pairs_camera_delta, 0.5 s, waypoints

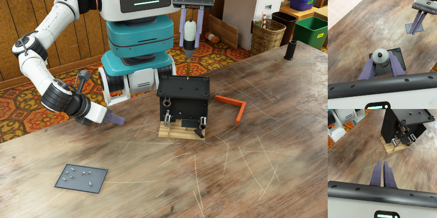R -147 37 983, 48 26 84, 79 29 -54, 8. L 81 -208 969, -10 99 6, -98 -10 14, 37. Base. Camera 798, -1 -78 -63

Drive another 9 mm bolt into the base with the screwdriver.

R: position x=-50 y=+71 z=-8 rotation rx=-16.1 ry=-13.0 rz=+4.1 grip=+1 | L: position x=+18 y=+8 z=+19 rotation rx=+0.2 ry=+0.4 rz=-0.1 grip=-10 | base forward=+0 left=+0 turn_left=+0.0
